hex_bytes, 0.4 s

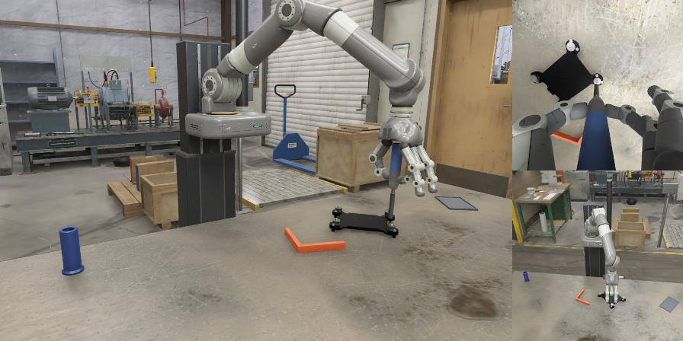R 391 257 1016, -1 100 0, 58 0 -81, 23, tips 0 -26 157, 30 94 176, 0 20 160, -30 94 176. Base. Camera 426, 0 22 98, 100 0 0

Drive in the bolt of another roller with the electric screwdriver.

8457FD8797E98197FFF2F800800800800800800800800800800800800800800800
